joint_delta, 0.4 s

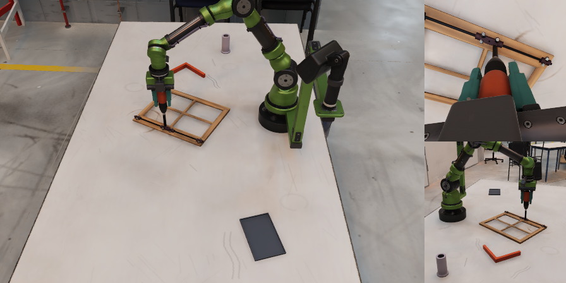R joints 7 29 22 91 -32 73 -97, 449 74 134, 0 0 -100, 100 9 0, 37. Camera 219 1229 1043, 3 -72 -69, -100 -4 -1

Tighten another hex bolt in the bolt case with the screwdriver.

R513503518500489502410463
